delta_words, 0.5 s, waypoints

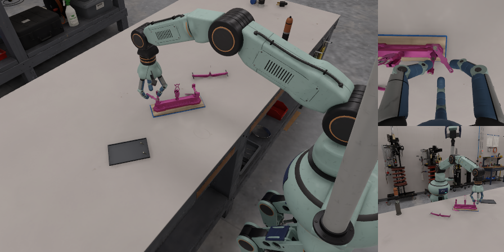R -155 750 902, 0 100 0, -97 0 23, 40, tips 0 -27 146, 25 14 147, -24 14 146. Base. Camera 836, 0 73 69, 100 1 0

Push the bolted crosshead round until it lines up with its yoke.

R right 4 away 2 cw 5 close 1t500500500i499499500m500500500 B500500500
